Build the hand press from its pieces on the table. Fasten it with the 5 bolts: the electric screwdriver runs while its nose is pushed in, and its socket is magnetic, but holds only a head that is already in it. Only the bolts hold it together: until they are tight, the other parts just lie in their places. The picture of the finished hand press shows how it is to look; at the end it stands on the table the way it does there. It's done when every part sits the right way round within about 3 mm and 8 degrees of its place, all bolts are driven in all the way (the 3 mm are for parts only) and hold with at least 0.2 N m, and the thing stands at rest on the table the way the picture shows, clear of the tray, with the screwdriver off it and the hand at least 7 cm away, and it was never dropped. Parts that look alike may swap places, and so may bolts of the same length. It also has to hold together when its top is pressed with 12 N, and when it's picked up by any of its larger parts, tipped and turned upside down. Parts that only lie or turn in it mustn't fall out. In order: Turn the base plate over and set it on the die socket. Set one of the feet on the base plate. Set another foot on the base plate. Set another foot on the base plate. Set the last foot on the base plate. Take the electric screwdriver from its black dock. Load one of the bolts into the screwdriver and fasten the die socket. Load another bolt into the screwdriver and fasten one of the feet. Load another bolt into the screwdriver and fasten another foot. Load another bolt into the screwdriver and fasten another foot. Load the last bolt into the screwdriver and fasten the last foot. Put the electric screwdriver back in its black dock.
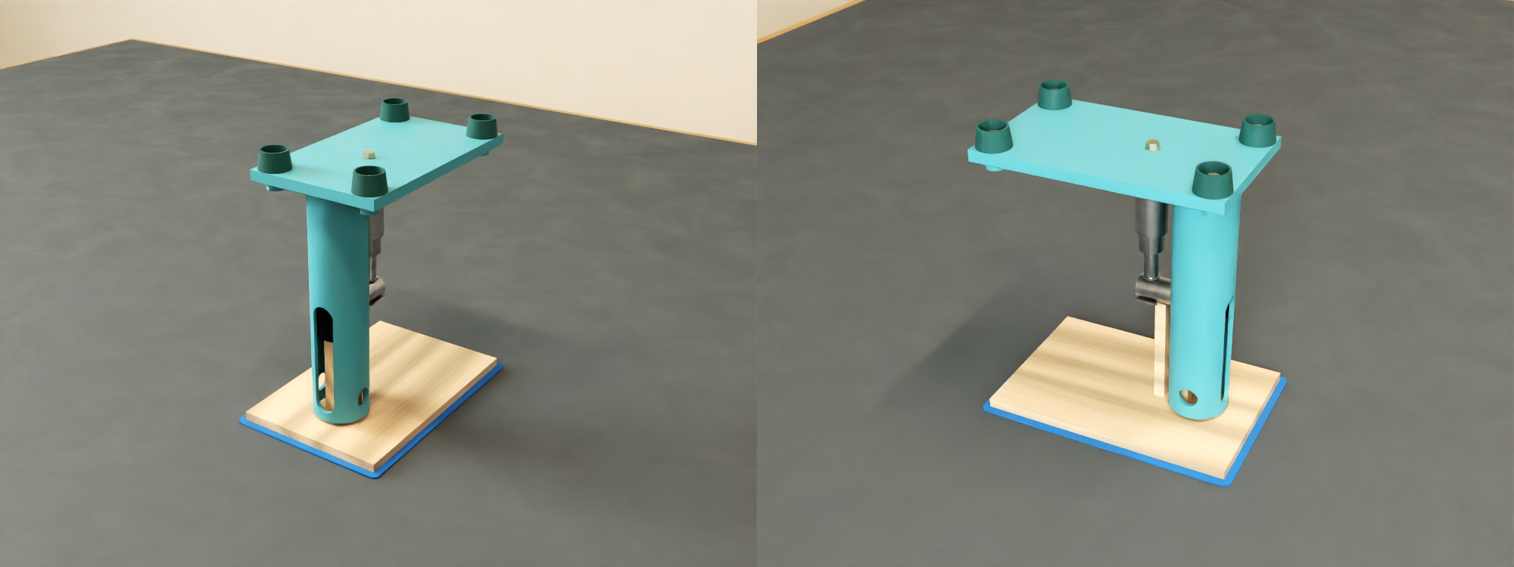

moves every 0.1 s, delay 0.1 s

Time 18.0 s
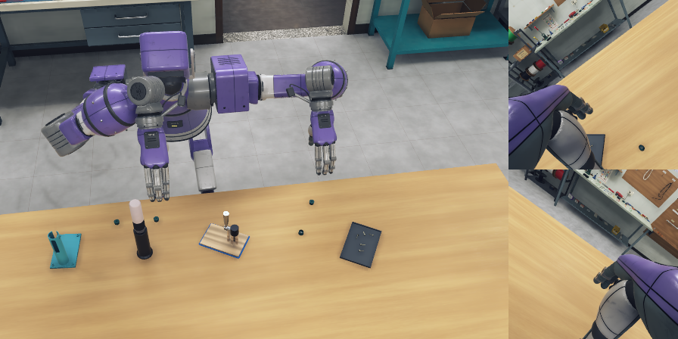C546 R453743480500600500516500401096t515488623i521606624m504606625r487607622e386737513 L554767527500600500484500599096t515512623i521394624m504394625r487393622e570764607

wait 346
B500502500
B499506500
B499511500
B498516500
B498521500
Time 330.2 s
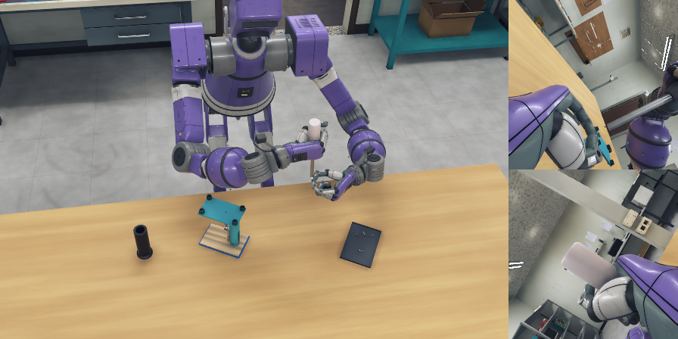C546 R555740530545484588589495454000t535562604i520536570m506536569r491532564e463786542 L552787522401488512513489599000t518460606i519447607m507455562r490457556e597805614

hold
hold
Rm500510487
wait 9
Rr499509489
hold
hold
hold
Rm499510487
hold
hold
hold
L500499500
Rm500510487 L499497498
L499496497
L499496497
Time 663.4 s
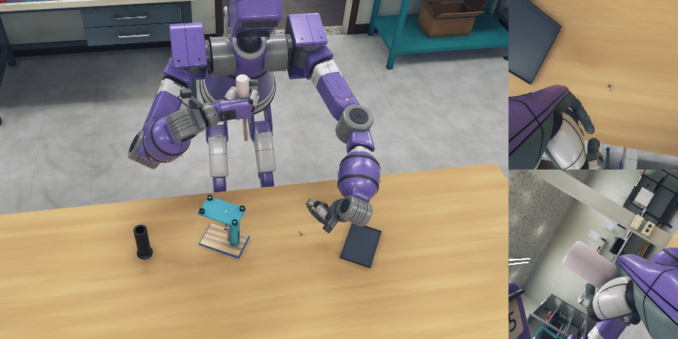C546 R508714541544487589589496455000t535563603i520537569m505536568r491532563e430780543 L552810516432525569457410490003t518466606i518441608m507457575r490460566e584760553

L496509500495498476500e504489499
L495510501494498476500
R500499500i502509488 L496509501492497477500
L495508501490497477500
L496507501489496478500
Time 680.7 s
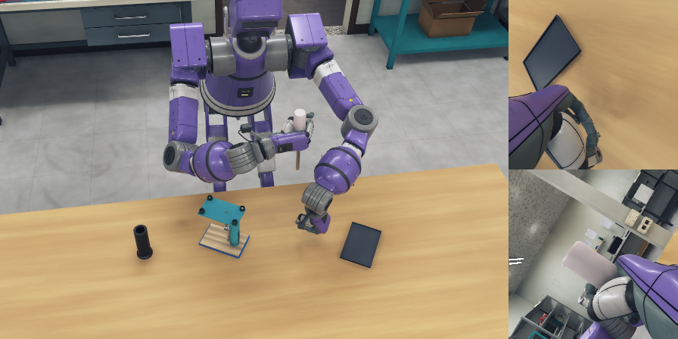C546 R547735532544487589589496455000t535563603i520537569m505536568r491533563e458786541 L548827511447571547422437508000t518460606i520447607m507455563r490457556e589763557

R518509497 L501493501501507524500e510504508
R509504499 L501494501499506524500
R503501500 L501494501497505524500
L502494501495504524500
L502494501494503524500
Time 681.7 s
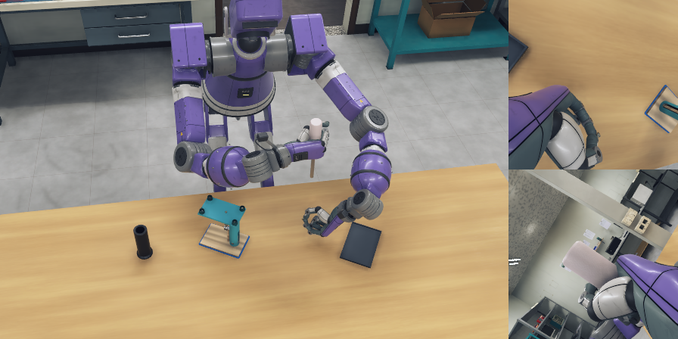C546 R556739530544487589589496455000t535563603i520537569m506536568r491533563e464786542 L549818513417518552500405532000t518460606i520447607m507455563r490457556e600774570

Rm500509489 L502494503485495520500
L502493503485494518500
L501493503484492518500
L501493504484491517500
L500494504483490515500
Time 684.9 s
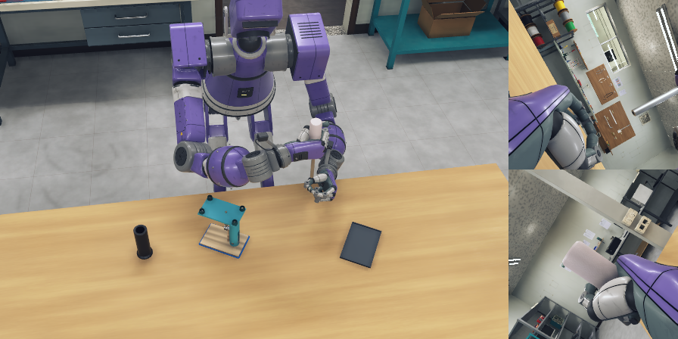C546 R556739530544487589589496455000t535563603i520537569m506536568r490533563e464786542 L551798520419478446444506582000t518459606i520447607m507455563r490457556e574815639

hold
hold
hold
hold
Rm500509489
Rr499509492
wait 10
Rm499509489
hold
hold
hold
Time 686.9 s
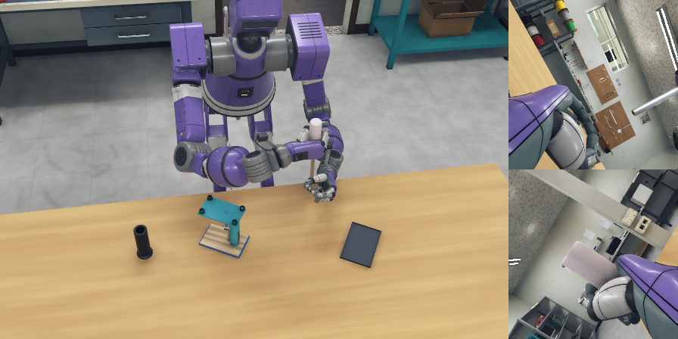C546 R556739530544487589589496455000t535563603i520537569m505536568r491533563e464786542 L551798520419478446444506582000t518459606i520447607m507455563r490457556e569816639

hold
hold
Rm500510489
hold
Ri501509487
Rm501509490
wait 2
L500500500501501500500
L500498500502503499500
L501495499502507499500
Rm500509489 L502491499504513499500
L502489499506519498500
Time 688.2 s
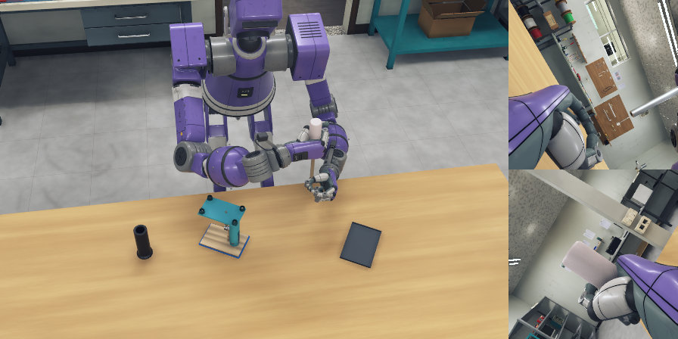C546 R556739530544487589589496455000t535563603i520537569m506536568r491533563e464786542 L551796520414480452450504587000t518459606i520447607m507455563r490457556e575815638

L503486499506522498500
L502485498507523498500
L501485498506520498500
Ri502509488 L501486499505515498500
L501489499503509498500
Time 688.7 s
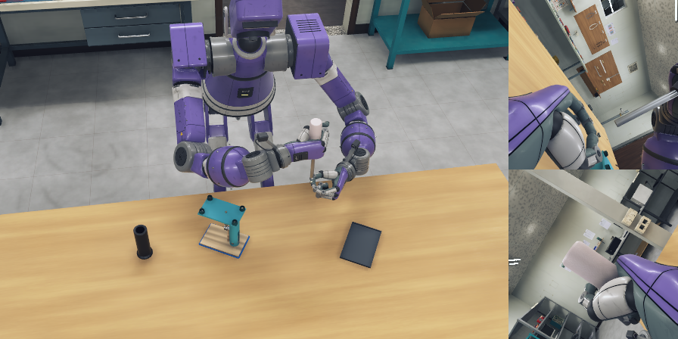C546 R556739530544487589589496455000t535563603i520537569m506536568r491533563e464786542 L551789520402487485486494599000t518459606i520447607m507455563r490457556e599804626

L500492499501504499500
Rr499508491 L500496499
L500499500500501500500
hold
Rr499509492
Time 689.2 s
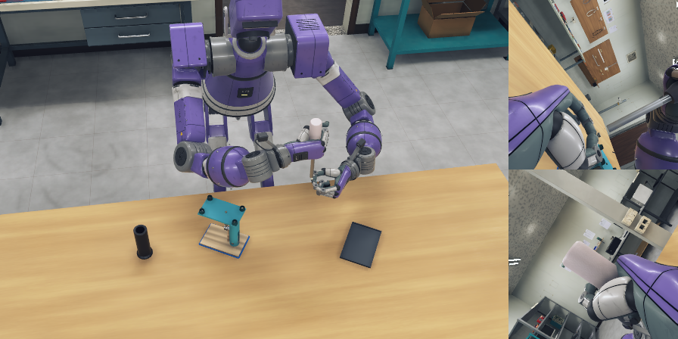C546 R556739530544487589589496455000t535563603i520537569m506536568r491532562e464786542 L551787520401488492493492599000t518459606i520448607m507455563r490457556e603801622

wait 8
Ri501509488
hold
hold
hold
hold
Rr499509493 Li501505497
hold
hold
hold
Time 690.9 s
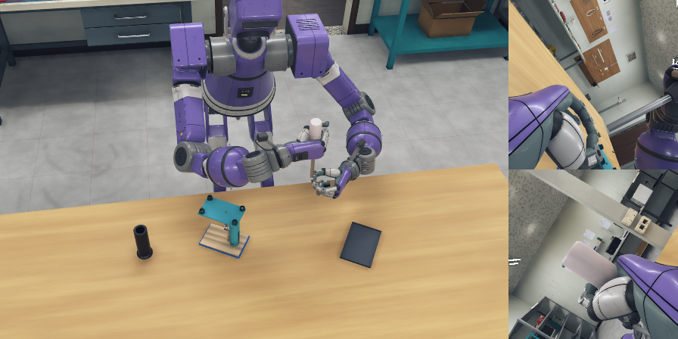C546 R556739530544487589589496455000t535563603i520537569m506536568r491533563e464786542 L551787520401488492493492599000t518459606i520448607m507455563r490457556e603801622

hold
L499498499
L499496498
L499496498
L498496498
L498496498
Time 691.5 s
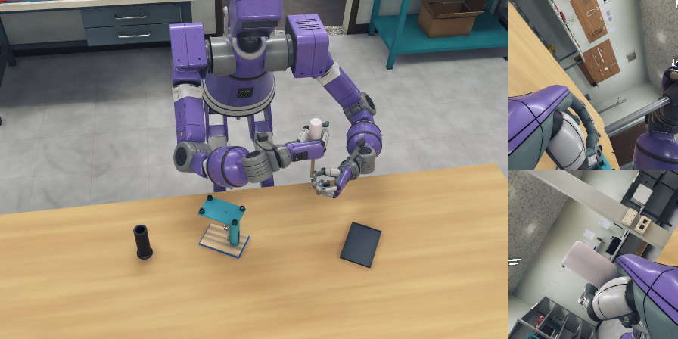C546 R556739530544487589589496455000t535563603i520537569m506536568r491533563e464786542 L551785519401488492493492599000t518459606i520447607m507455563r490457556e604800621

L499496499
L500497500
Rr500509492
L500498500
hold
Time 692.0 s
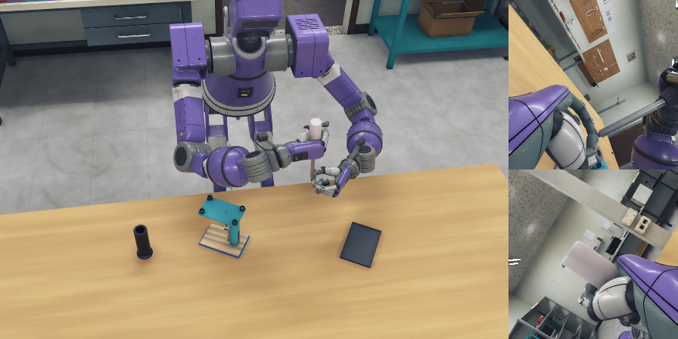C546 R556739530544487589589496455000t535563603i520537569m506536568r491533563e464786542 L550784519401488492493492599000t518459606i520448607m507455563r490457556e604800620

L500499499501505500500
L499499499501511501500
L500499499501515501500t501493497i500506497
R500500500500500500500r499509492 L500500499501516501500
Rm499509489 L500500499501516501500
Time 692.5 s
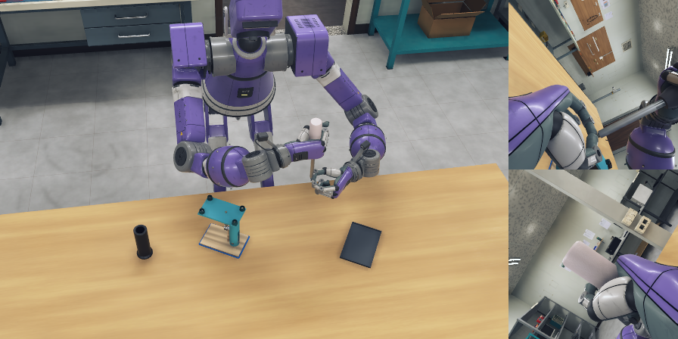C546 R556739530544487589589496455000t535563603i520537569m506536568r491533563e464786542 L550783519401487505506491599000t518459606i520447607m507455563r490457556e604799615

L500500499501515501500t502494496
L499499499501511501500
hold
Rm500509489 L500499500
Lt501493496
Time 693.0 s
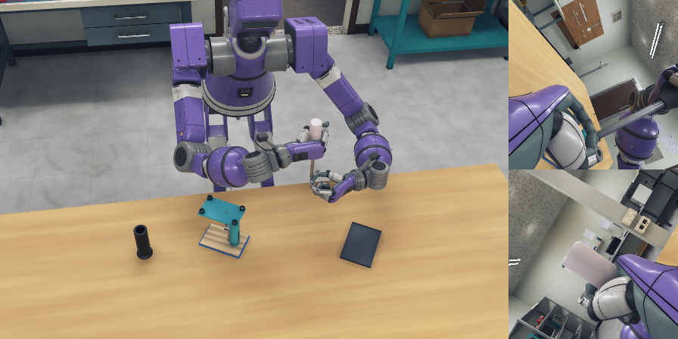C546 R556740530544486589589496455000t535563603i520537569m505536568r491533563e464786542 L550783519405485526528490595000t519459606i519448607m507455562r490457556e603798604

hold
hold
Rm501509489
hold
hold
hold
hold
hold
hold
hold
hold
hold
hold
Rm500509489
hold
hold
hold
hold
hold
hold
hold
Lt500493496
Rr499509492
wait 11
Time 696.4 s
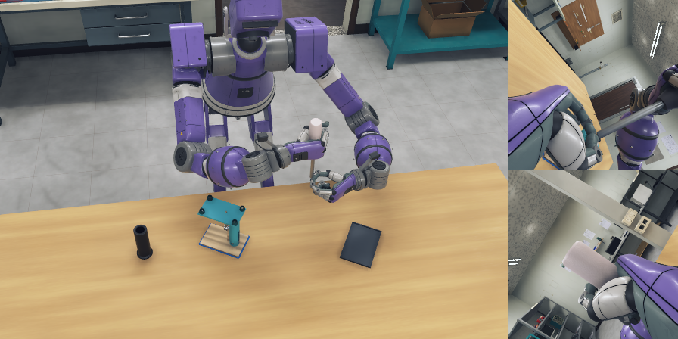C546 R556739530544487589589496455000t535563603i520537569m505536568r491533563e464786542 L550783519405485526528490596000t518459606i519448608m507455562r490457556e603798604

Rm499509489
hold
hold
hold
Rm500509489
Lt501493495
hold
Rm501509489
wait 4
Rr499509493
hold
Ri502509487 Lt500495497i500504498
Lt500499499i500501499
Lt500501500i500499500
Lt500502500i500498500
Rr499509492 Lt500502500i500497500
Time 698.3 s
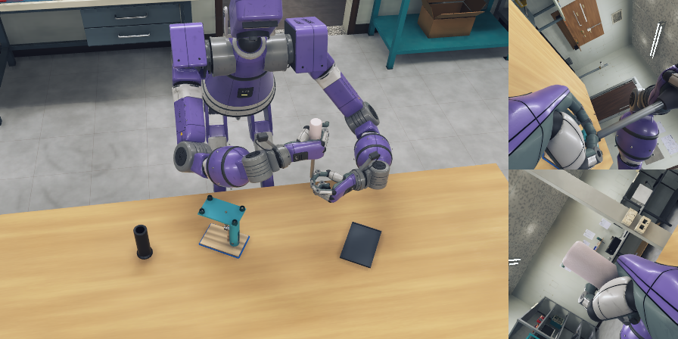C546 R556740530544487589589496455000t535563603i520537569m506536568r491533563e464786542 L550783519405485526528490596000t518460606i519447607m507455562r490457556e603798604

Lt500503500i500497500
Rm500509489 Lt500505500i499495500m500501502r500501502
Lt500504500m500501507r500501505
Lm500502507r500502507
Lm499501507r500502506
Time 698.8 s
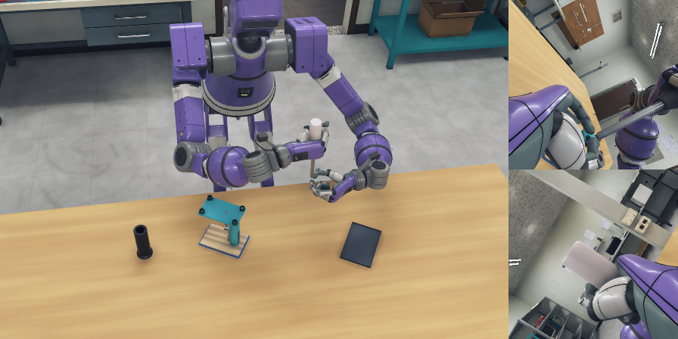C546 R556739530544486589589496455000t535563603i520537569m506536568r491533563e464786542 L550783519405485526528490596002t518465606i518441607m507456567r490458559e603798604

R498500500 L501501500m499500505r500501505
R493500499 L504502499499500499500
R486501498i501509488 L509502498498501497500r500500502
R475503495499501501500e478502500 L513501496495502493500m500500501
R466505493498501501500 L514501495492504488500m500500501
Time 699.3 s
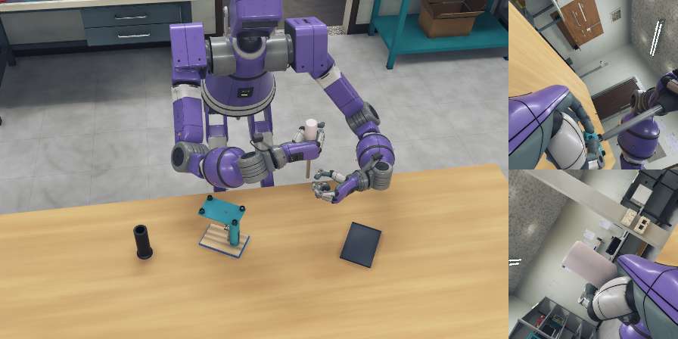C546 R552740530545486588589496455000t535563603i520537569m506536568r491533563e462787542 L553784519404489527528491596003t518466606i518441608m506457573r490460566e604797603

R459506491498501501500 L509500496489506483500
R456506491498501502500 L503500497486507480500
R456505492498501502500r500509492 L497502498485507479500
R456505493498501501500 L493503498486506479500
R456506492498501501500 L490502499486506479500
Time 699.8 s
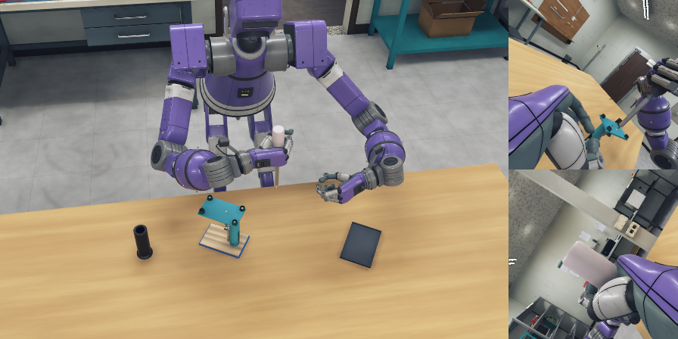C546 R530743525548490587588497452000t535563603i520537569m506536568r491533563e446789544 L555786517411527536538502593003t518466606i518441608m506457574r490460566e607790595

R456506491497501501500 L490502500486507479500
R455506491497501501500e471496507 L490502500486507480500
R455506492498501501500m499509489r499509492 L490502500488505483500
R455506492498501502500 L493502501491504487500
R457506492 L496501501494503492500
